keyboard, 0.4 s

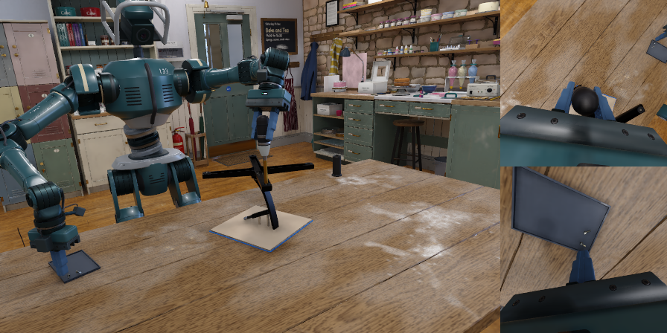R -526 480 803, 0 100 0, 98 0 -20, 0. L 21 172 899, -24 90 -37, -84 0 54, 34. Base. Camera 515, -2 27 96, 100 6 0

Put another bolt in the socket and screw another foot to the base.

L> f1 w2 x34
